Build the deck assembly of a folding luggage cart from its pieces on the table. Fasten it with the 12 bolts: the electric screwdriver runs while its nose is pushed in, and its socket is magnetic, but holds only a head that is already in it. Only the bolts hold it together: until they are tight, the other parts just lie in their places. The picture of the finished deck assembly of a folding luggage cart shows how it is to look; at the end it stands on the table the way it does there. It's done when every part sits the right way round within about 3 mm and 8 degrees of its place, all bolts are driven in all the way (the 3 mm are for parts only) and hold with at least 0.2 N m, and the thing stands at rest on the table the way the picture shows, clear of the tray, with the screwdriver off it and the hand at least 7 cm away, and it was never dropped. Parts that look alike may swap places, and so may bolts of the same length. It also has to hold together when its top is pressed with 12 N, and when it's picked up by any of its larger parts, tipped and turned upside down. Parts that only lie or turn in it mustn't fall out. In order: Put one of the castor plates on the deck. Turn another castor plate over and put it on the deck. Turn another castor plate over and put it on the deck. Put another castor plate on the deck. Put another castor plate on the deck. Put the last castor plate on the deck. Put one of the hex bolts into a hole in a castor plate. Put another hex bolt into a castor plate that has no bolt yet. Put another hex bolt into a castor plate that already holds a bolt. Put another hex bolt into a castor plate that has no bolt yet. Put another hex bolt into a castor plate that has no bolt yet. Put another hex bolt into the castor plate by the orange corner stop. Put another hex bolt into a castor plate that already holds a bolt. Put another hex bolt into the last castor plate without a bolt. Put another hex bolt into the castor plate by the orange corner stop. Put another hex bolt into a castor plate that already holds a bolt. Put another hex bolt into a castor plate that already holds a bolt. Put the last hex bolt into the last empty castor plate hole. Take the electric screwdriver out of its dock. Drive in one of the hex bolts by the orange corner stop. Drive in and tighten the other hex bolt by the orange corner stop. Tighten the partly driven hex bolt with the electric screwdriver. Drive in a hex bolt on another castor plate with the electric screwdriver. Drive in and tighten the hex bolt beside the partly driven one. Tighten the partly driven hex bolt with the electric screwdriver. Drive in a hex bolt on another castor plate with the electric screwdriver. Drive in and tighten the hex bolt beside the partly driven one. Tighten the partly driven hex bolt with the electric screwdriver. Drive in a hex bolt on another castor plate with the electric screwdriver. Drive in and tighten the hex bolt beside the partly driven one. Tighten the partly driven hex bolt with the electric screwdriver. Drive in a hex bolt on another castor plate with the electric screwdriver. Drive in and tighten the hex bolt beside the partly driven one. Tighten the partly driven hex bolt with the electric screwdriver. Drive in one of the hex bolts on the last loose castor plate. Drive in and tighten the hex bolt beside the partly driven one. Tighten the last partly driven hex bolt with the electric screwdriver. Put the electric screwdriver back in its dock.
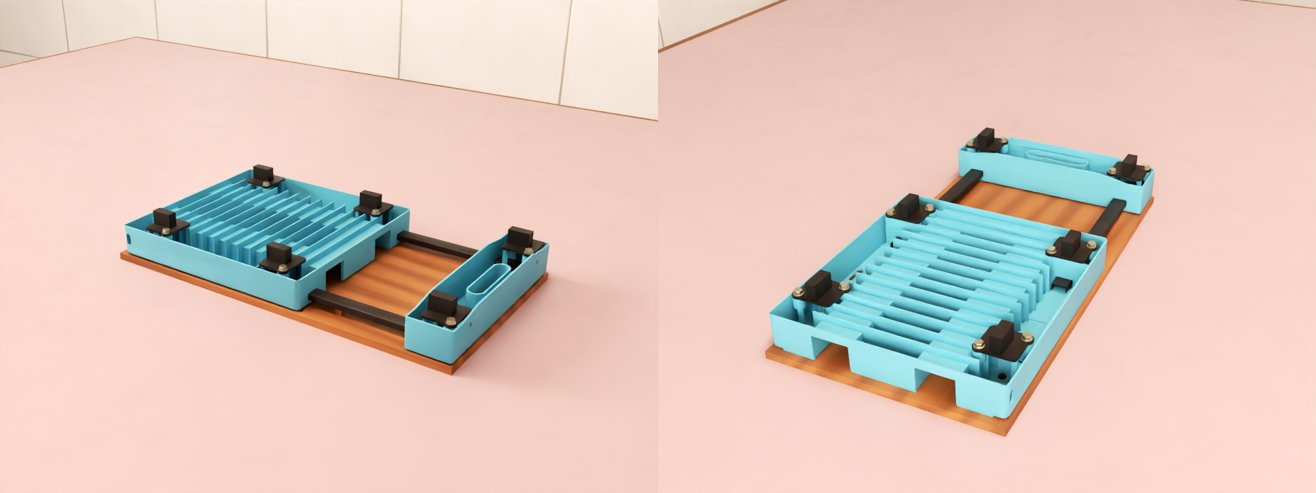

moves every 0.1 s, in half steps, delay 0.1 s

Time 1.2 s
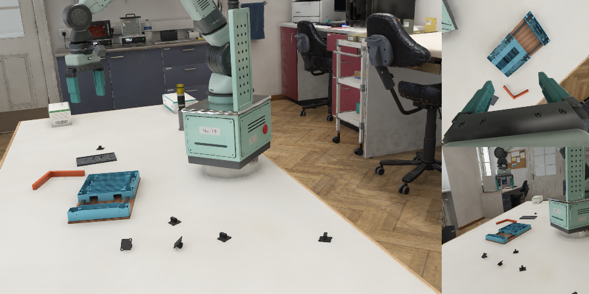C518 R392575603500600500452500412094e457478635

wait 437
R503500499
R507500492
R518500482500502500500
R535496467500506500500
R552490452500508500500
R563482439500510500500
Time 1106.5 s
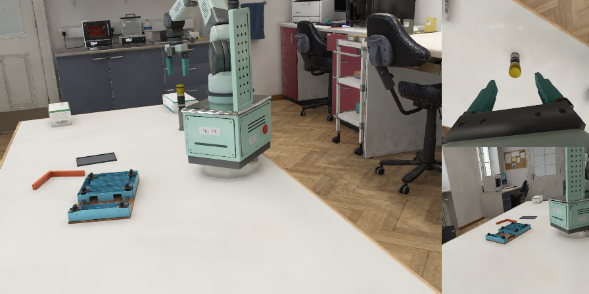C518 R441590790500600499579500439080e480501726

hold
hold
hold
hold
hold
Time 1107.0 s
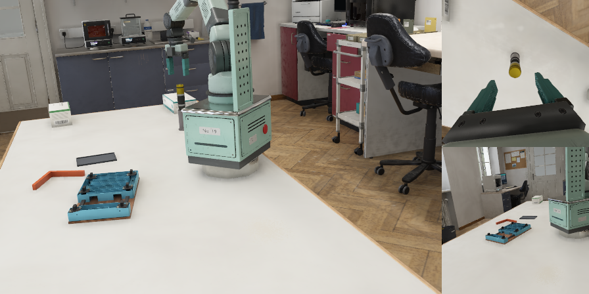C518 R441590790500600499579500439080e480501726

done
